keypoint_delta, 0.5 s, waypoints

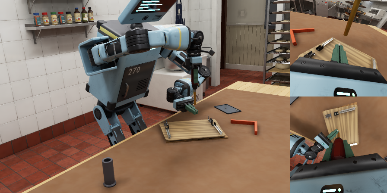R 228 328 1334, 1 100 0, 6 0 -100, 30. L 229 502 1348, 47 22 -85, -88 0 -48, 2. Base. Camera 1352, -2 29 96, 100 6 0

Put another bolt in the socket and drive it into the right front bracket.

R499502500502500470498500530 L494504499503487499495487494 B500500500
